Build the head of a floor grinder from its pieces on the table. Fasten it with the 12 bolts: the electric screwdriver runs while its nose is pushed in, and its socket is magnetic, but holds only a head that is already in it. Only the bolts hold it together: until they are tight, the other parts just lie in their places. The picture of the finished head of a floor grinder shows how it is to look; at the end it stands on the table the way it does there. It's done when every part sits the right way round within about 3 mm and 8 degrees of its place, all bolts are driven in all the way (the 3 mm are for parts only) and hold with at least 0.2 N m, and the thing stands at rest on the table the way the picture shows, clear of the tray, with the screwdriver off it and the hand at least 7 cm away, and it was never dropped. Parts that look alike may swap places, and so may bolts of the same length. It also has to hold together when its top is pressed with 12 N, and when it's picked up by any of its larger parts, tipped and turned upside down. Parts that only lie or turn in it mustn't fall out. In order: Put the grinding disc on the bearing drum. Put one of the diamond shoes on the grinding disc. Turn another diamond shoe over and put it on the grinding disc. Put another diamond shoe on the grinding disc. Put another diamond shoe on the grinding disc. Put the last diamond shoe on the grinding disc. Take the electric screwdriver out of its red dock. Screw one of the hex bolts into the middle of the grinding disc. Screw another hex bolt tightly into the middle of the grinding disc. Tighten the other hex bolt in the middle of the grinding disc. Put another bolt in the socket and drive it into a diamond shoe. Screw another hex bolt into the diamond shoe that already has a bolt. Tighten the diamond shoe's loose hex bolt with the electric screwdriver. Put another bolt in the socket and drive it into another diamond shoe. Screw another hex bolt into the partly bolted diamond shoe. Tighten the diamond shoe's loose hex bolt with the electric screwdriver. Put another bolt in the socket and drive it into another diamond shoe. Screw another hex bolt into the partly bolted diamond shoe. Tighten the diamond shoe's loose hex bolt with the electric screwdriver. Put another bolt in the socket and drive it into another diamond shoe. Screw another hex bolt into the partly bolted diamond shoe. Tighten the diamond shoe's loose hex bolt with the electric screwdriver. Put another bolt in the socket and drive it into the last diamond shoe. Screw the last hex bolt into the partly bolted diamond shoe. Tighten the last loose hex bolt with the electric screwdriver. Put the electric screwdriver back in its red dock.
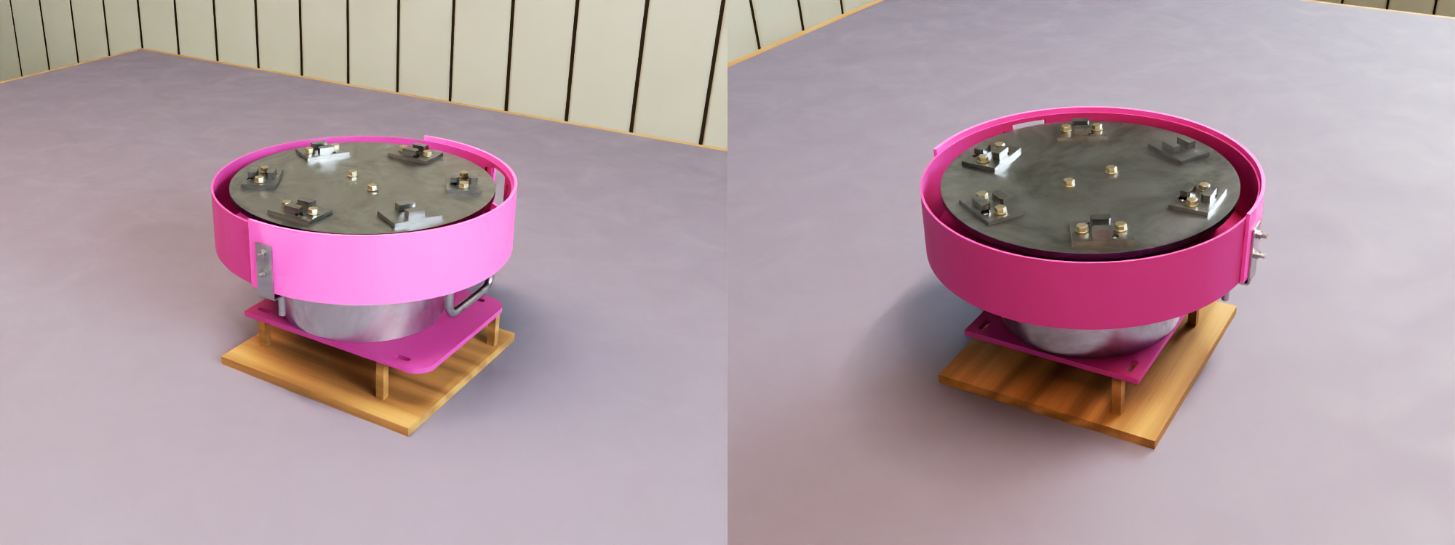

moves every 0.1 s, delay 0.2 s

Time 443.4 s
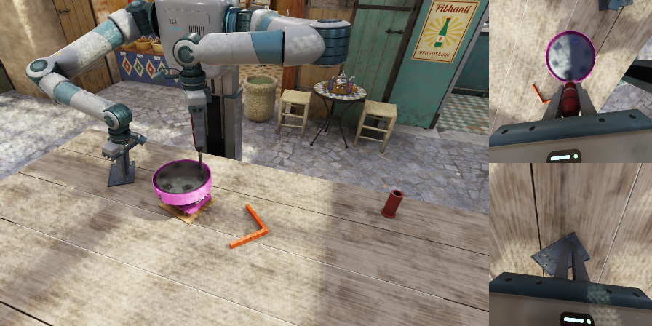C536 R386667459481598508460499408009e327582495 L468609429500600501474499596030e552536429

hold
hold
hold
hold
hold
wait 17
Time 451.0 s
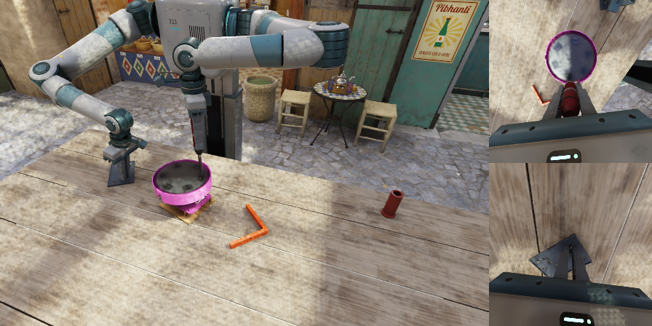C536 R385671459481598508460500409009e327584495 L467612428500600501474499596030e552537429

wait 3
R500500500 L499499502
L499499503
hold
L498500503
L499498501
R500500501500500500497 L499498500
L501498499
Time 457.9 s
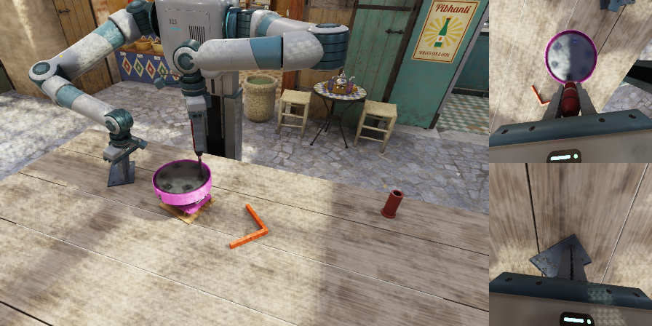C536 R385671459481598508460500408003e327584495 L467613428500600502474498596030e552538429

L500500502
hold
L498500502
L499500501
L499500500
hold
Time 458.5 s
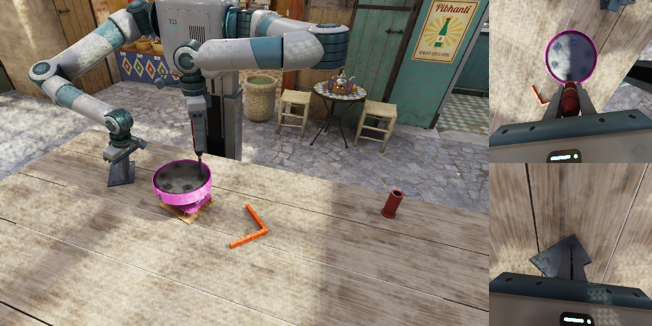C536 R385671459481598508460500408003e327584495 L467613429500600501474499596030e552538429

L500501501
hold
hold
L500501501
hold
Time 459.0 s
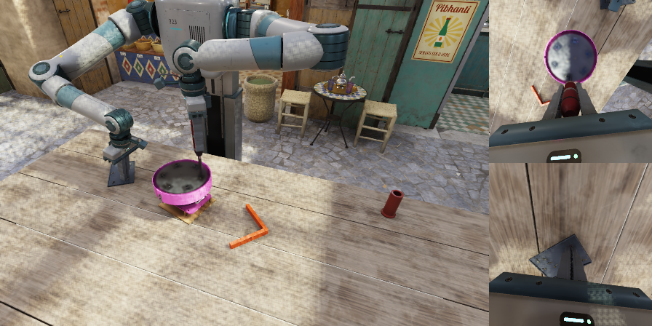C536 R385671459481598508460500408003e327584495 L467613428500600502474499596030e552538429

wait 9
R500497501500500499500
R500494501 L500501501
R501488499499500496500
R503483498497500493500 L500502502
R507479496495500486500
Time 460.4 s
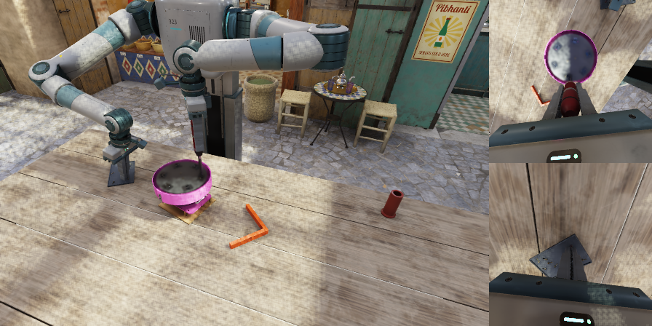C536 R385671459481598508460500409003e327584495 L467613428500600502474498596030e552538429

R511477493493499479500
R515477490491499471500
R518478487488499466500 L500502501
R519477485487499462500
R520476485486499461500 L500503501
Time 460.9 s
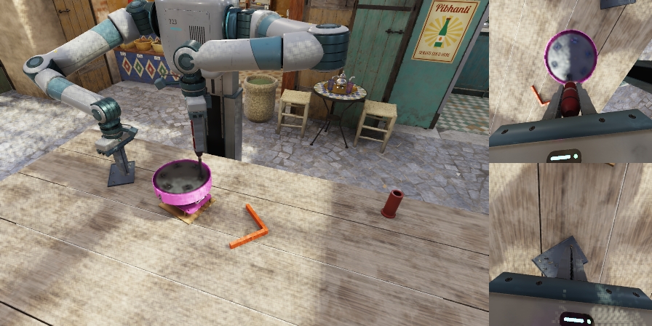C536 R389663457502600501460502408003e318581504 L467614429500600501474499596030e552539429

R519476484485499460500
R517478484485499460500
R515482483484499460500
R514487482484500460500
R512491481484501461500
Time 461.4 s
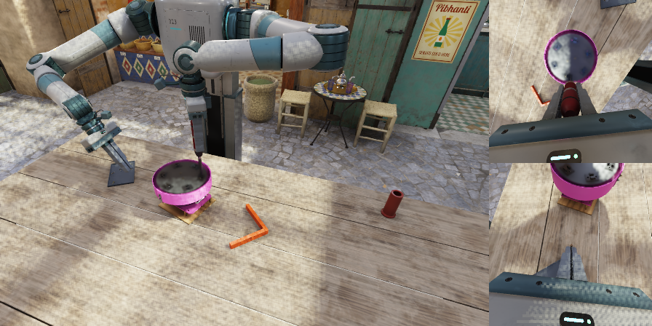C536 R397654451553583484465505407003e306586526 L467614429500600501474499596030e552539429

R510494481485501461500
R509496482485501464500
R511498484486501467500
R513501488489502474500
R515504491492502481500
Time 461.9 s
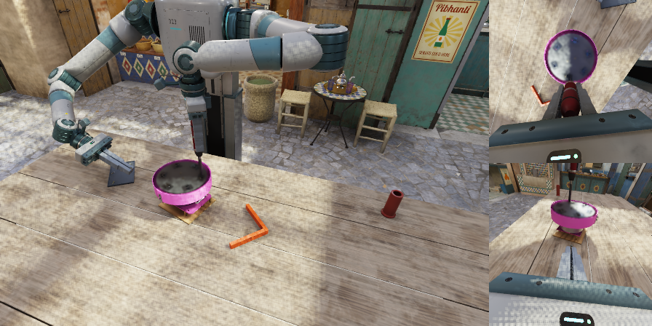C536 R402650443587540472468503405003e312605540 L467614429500600501474499596030e552539429

R513504494495501488500
R511504496497501493500 L500502501
R507502498499500496500
hold
hold
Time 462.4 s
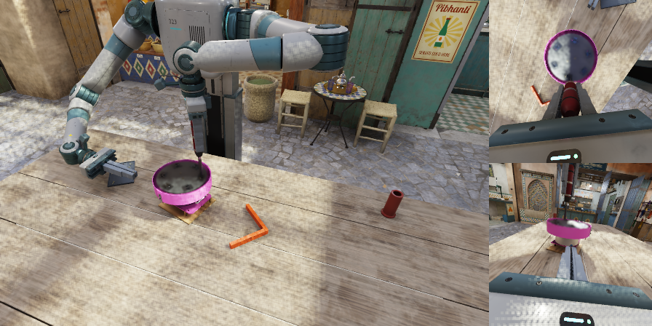C536 R407652439594511467467501406003e326621541 L467614429500600501474499596030e552539429

hold
hold
hold
hold
hold
